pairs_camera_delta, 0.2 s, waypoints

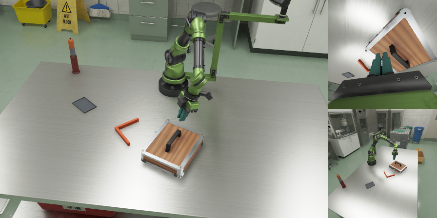R 80 37 1445, -28 71 65, 43 70 -57, 8. Camera 1092, 3 -77 -64

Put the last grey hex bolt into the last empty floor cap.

position x=+83 y=+32 z=+5 rotation rx=-9.3 ry=-3.1 rz=+8.7 grip=-8
